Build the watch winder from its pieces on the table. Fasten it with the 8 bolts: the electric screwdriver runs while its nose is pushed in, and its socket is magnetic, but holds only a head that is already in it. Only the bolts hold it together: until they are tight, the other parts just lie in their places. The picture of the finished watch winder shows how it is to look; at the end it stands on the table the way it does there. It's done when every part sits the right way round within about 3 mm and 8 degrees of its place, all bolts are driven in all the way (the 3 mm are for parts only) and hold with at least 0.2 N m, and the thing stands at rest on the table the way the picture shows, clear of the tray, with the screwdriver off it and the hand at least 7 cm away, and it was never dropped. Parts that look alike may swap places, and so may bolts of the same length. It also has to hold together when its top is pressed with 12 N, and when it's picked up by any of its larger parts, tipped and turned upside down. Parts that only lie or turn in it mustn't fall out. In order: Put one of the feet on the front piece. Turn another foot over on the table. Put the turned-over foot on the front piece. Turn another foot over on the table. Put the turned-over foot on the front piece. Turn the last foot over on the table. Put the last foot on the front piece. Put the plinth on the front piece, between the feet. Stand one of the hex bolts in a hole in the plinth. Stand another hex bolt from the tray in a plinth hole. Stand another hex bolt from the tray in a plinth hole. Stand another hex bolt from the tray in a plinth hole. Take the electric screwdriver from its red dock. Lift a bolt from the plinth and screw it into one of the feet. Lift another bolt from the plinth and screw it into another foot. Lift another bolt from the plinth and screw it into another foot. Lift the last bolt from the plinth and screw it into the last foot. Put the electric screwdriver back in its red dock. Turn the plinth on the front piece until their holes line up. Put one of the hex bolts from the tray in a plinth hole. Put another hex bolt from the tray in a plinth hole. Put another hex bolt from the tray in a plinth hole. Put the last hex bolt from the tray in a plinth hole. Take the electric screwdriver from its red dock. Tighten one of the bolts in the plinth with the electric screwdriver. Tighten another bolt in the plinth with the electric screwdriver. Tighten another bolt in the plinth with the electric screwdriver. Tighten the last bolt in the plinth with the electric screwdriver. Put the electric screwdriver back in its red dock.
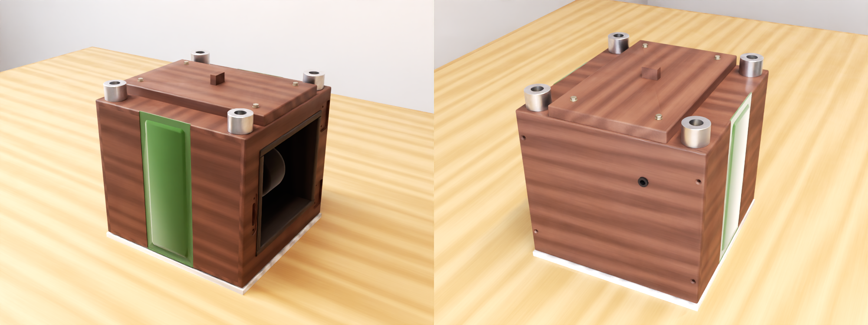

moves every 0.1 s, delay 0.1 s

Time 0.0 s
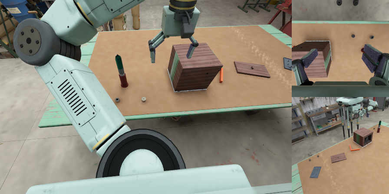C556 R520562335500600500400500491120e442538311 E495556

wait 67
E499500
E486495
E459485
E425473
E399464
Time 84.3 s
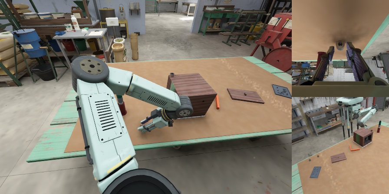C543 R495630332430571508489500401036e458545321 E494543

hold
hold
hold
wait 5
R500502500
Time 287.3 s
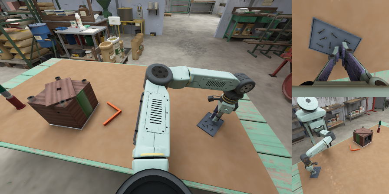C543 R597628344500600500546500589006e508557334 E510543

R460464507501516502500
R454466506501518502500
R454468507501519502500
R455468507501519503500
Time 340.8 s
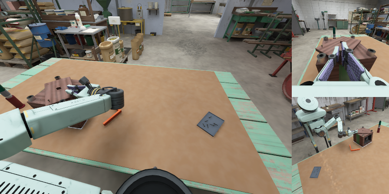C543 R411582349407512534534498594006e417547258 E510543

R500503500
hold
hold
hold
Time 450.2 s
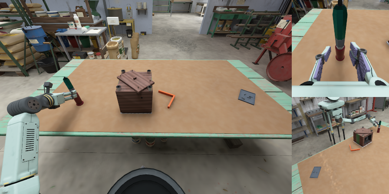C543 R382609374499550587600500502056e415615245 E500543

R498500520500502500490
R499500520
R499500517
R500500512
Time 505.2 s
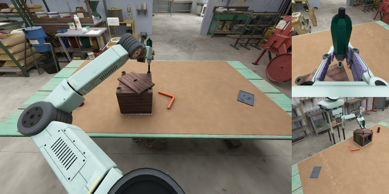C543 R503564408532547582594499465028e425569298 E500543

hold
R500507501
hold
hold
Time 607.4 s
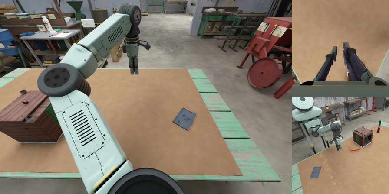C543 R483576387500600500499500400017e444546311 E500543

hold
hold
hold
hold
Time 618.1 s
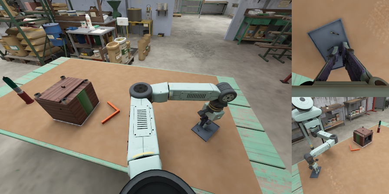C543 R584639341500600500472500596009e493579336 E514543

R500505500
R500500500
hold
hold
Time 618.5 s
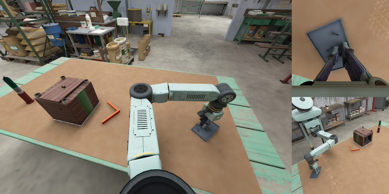C543 R584640341500600500471500596009e493579336 E514543

hold
hold
hold
R500501500
R500502500
R500503500
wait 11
R500503500500500500495
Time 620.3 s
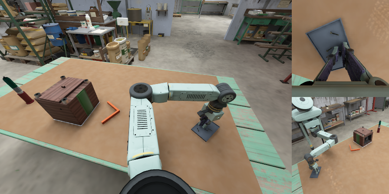C543 R584640341500600500471500596009e493580336 E514543

R500503500500500500495
hold
hold
hold
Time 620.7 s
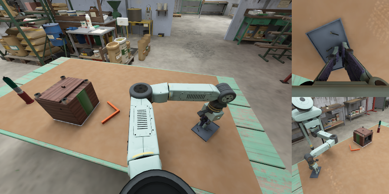C543 R584640341500600500471500596006e493580336 E514543

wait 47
R500501500
R500496500
R498491501500497500500
R494488503500491500500
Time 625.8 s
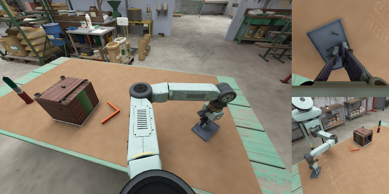C543 R583639341500600500471500596006e493579336 E514543

R489487506499482501500
R483487509499472501500
R479487512499464501500
R477488513499461501500
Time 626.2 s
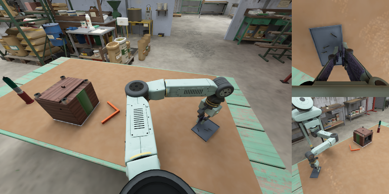C543 R578633344499600500442500582006e489576335 E514543

R476489512499461501500
R476491511499461501500
R476491511498460501500
R476491512498460501500
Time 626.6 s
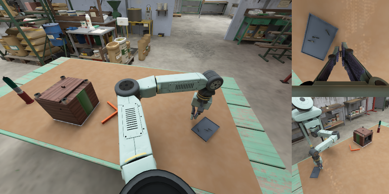C543 R568629349499600497407500536006e481573334 E514543

R476491513498460501500e480497494
R477491514498461500500
R478492514499460500500
R478493512499461500500
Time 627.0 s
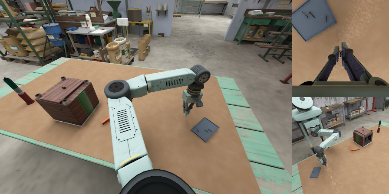C543 R556626355502600495405500470006e470572330 E514543

R477491511498461500500
R476491512498461499500
R474491512499461499500
R472491512499460498500
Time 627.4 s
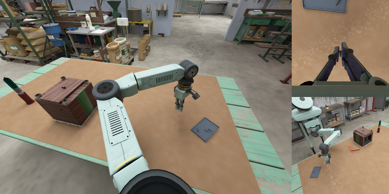C543 R547622360506600494431500427006e463570327 E514543

R471491512499460497500
R469491511499461497500
R469490511499461497500
R467489511499460496500
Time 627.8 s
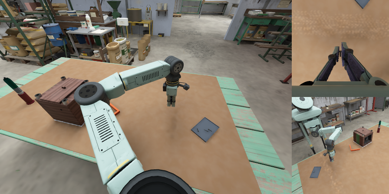C543 R533618365513599499491500400006e449567318 E514543

R465488511500461496500
R462488512501460496500
R461488512502461495500
R458487512503460495500
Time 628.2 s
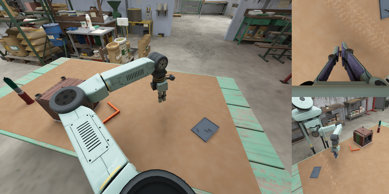C543 R517613370518598509548500412006e437564307 E514543

R456486512505461495500
R453484512506461495500
R450483511507461495500
R449484510507462496500
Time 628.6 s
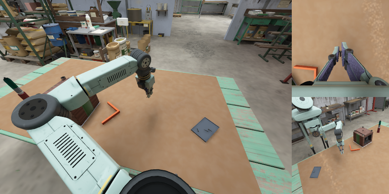C543 R500607375516596525585500447006e429561296 E514543

R447485510508463497500
R445485510509463499500e490489472
R446485509509464500500
R447485510509463501500
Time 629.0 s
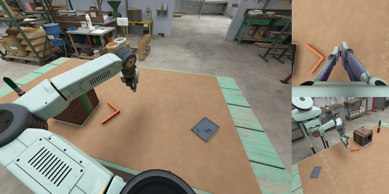C543 R477600379500591542600500500006e423555283 E514543

R448484510509463502500
R448485510508464504500e505486498
R446484509508463505500e504497507
R444484509507462506500
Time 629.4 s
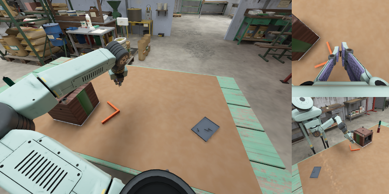C543 R454592383473585546586499551006e423548278 E514543

R445484509507463508500
R445484509507462510500e520478521
R447484508507462513500
R448485507506463516500
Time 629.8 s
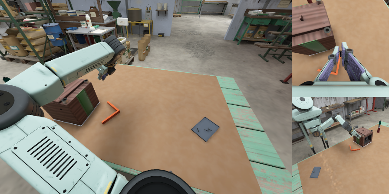C543 R430586387442576531546499589006e428544284 E514543

R451487505505465518500
R460490504503471519500
R470492503501477520500
R481495501499484520500
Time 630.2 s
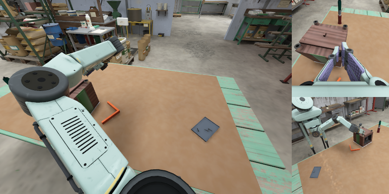C543 R409580389415553498497499600006e441543302 E514543

R487497500498487520500
R489499501497490520500
R491502501497491519500
R492505500496492518500
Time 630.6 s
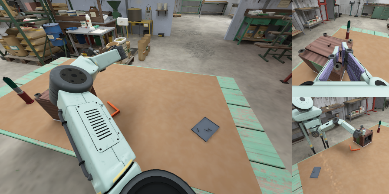C543 R404579389406530483482499598006e447547310 E514543

R494506500496494515500
R497509501498496510500
R499511501499498505500
R500510501499499502500
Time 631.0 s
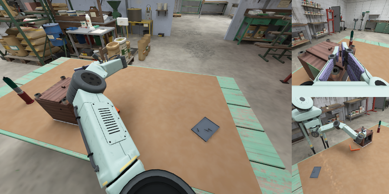C543 R402582389404512474474498596006e452554317 E514543

R499507500
hold
hold
hold
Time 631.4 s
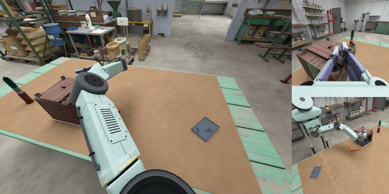C543 R402585389404511473473498596006e453557318 E514543

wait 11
R500501500
R500503500
R500504499
R500504499
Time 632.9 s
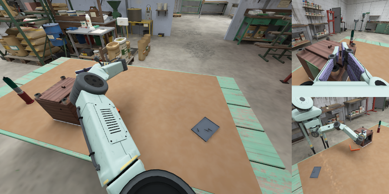C543 R402585389404511473473498596006e452557318 E514543

R500504499
R500504500
R500504500
R500504500
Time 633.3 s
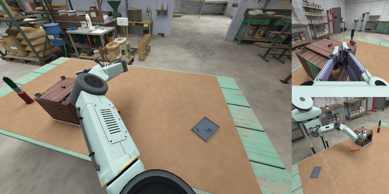C543 R402587389404511473473499596006e452558318 E514543

R501504500
hold
R501502500
R500501500
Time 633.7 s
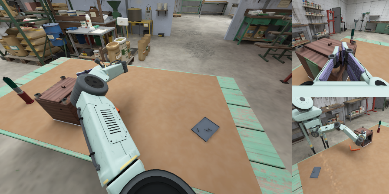C543 R402588389404511474473498596006e452558318 E514543

R499501500
hold
R499501500
hold
R501500500
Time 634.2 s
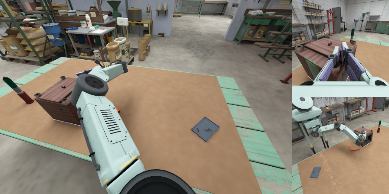C543 R402589389404511474473499596006e452559318 E514543

hold
hold
R500500500
hold
R499500500
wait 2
R500501499
R500502499
R500502500
R500502500
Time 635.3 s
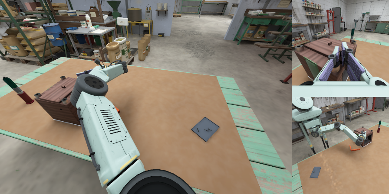C543 R402589389404511474473498596006e452559318 E514543

R500502500
hold
hold
hold
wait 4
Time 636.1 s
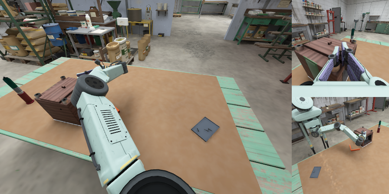C543 R402590389404510474473498596006e452559319 E514543

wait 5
R500500499500500499505
hold
R500500500
hold
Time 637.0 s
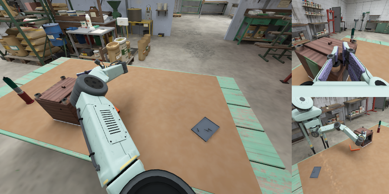C543 R402590389404511474473498596011e452559318 E514543

hold
hold
hold
hold
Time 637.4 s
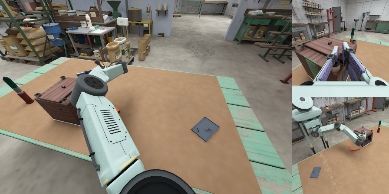C543 R402590389404511474473499596011e452559318 E514543

hold
hold
hold
hold
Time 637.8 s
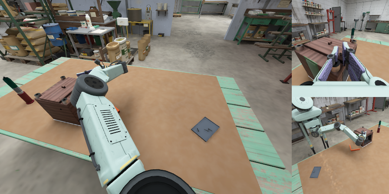C543 R402590389404511474473499596011e452559318 E514543

hold
hold
hold
hold
